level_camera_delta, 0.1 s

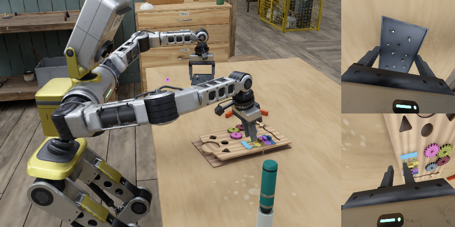R 248 599 1047, 24 97 8, -35 0 94, 26. L 131 610 1661, 0 100 0, -99 0 15, 96. Base. Camera 691, -2 43 90, 100 4 0

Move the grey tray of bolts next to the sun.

R500500500500500500500 L499492445500500500486 B500500500
